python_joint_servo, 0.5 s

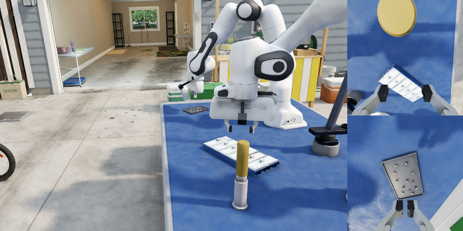R joints -18 19 -16 133 11 29 -58, 487 -660 865, 0 0 -100, 26 -97 0, 7. L joints -5 -15 24 151 8 43 86, 453 232 985, 0 0 -100, 96 -28 0, 56. Camera 710 1047 1322, -5 -94 -33, -100 6 -3
right.servo_j([-0.312, 0.330, -0.285, 2.322, 0.185, 0.505, -1.004])
right.gripper.move(0.007)
left.servo_j([-0.090, -0.260, 0.418, 2.641, 0.148, 0.745, 1.497])
left.gripper.move(0.056)

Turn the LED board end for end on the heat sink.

right.servo_j([-0.313, 0.330, -0.284, 2.322, 0.186, 0.504, -1.005])
right.gripper.move(0.009)
left.servo_j([0.078, -0.175, 0.537, 2.659, 0.145, 0.641, 1.314])
left.gripper.move(0.022)
